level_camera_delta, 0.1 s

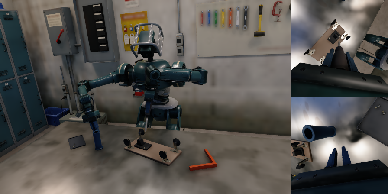R -371 601 1193, 23 93 -27, -88 32 35, 15. L -29 426 1065, -20 96 19, 12 -17 98, 35. Base. Camera 677, -3 32 95, 100 10 0

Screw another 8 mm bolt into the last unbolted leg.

R465506487515538498496 L545502478493488490465 B500500500
